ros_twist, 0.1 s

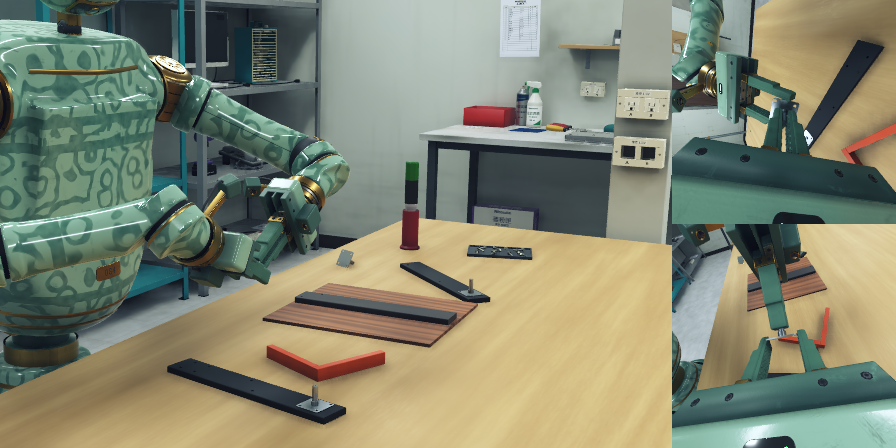R 476 -80 165, 3 86 -50, 100 -4 0, 37. L 476 -52 179, -3 -86 -52, 3 52 -86, 7. Base. Camera 1165 -1198 502, -43 88 -20, 89 45 2

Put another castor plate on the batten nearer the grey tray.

right_twist: {linear: {x: -0.004, y: 0.002, z: 0.003}, angular: {x: 0.00, y: 0.00, z: 0.00}}
right_gripper: {position: 0.062}
left_twist: {linear: {x: 0.000, y: 0.000, z: 0.000}, angular: {x: 0.00, y: 0.00, z: 0.00}}
left_gripper: {position: 0.000}
cmd_vel: {linear: {x: 0.000, y: 0.000}, angular: {z: 0.00}}
